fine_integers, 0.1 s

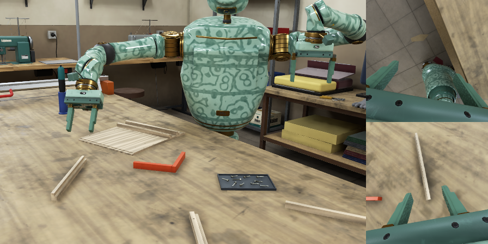R 714 -447 110, 62 3 -79, 4 -100 0, 58. L 501 279 252, 0 -1 -100, 0 -100 1, 110. Base. Camera 1797 -40 439, -96 -8 -26, -9 100 2
71394,-44661,11019,-29541,-655,-10184,5843,50095,27925,25176,31356,30,7,11000,0,0,0

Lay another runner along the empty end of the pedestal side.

71906,-44462,10146,-29543,-655,-10174,4743,50094,27929,25173,31355,28,7,11000,9,15,4
